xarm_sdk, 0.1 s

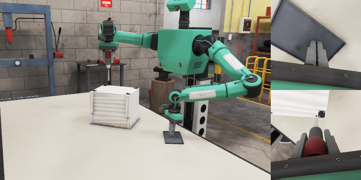R 569 -147 361, 0 1 -100, 77 -64 -1, 36. L 461 333 16, 7 -1 -100, -23 -97 -1, 2. Base. Camera 1371 1210 559, -58 -78 -24, -80 60 2
right.set_servo_cartesian([568.7, -147.0, 361.4, -179.6, -0.1, 50.6])
right.set_gripper_position(278)
left.set_servo_cartesian([461.4, 333.3, 15.7, -179.4, -3.9, -13.1])
left.set_gripper_position(15)
base.move(0.0, 0.0, 0.0)

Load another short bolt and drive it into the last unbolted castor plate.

right.set_servo_cartesian([568.9, -146.5, 362.1, -179.6, -0.1, 50.6])
right.set_gripper_position(207)
left.set_servo_cartesian([461.4, 333.2, 15.2, -179.5, -4.0, -13.1])
left.set_gripper_position(0)
